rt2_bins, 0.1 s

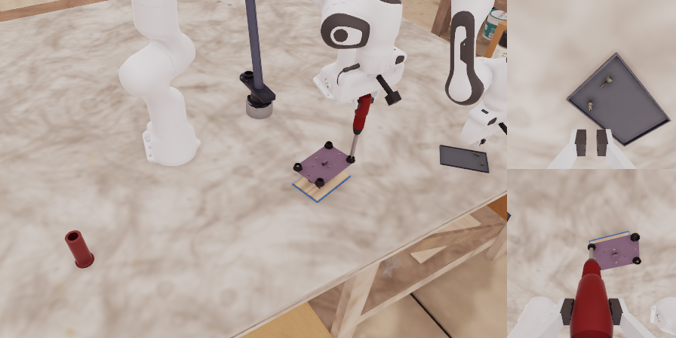R 435 73 1048, 0 0 -100, 0 -100 0, 37. L 556 506 820, 0 0 -100, 2 -100 0, 11. Camera 1107 -635 1705, -63 34 -70, 48 88 0

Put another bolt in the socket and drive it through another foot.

0 128 128 128 128 128 128 168 128 128 128 128 128 128 220
